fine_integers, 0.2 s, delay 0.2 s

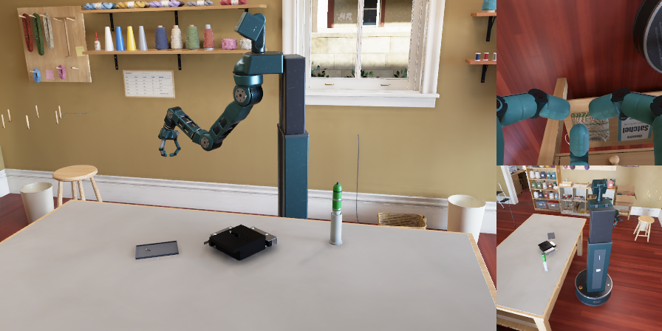R 493 -339 849, 9 17 -98, -55 83 9, 21, tips 0 -19 136, 16 9 137, -16 9 137. Base. Camera 228 2061 1548, -7 -95 -30, -100 8 -3
49259,-33893,84881,-8616,28754,2088,2098,0,-1861,13644,1639,946,13664,-1631,942,13668,0,0,0

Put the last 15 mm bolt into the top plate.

49308,-33887,84846,-8599,28753,2093,2128,0,-1878,13658,1649,979,13680,-1641,974,13682,11980,11,9
